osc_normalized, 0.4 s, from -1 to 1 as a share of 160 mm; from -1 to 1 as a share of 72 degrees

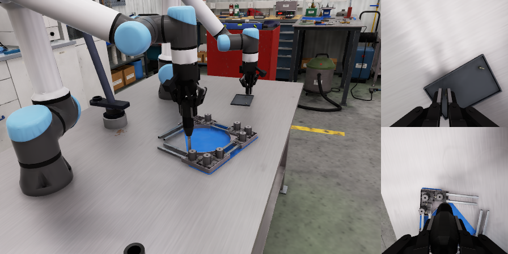R 429 -148 947, 2 0 -100, -98 18 -2, 34. L 469 497 810, 1 0 -100, -44 -90 -1, 8. Camera 791 -895 1283, -39 81 -43, 91 41 -4

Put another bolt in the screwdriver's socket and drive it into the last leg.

[0.002, -0.002, -0.032, 0.000, 0.000, 0.000, 0.42, -0.023, -0.011, -0.091, -0.017, -0.030, 0.000, 0.79]
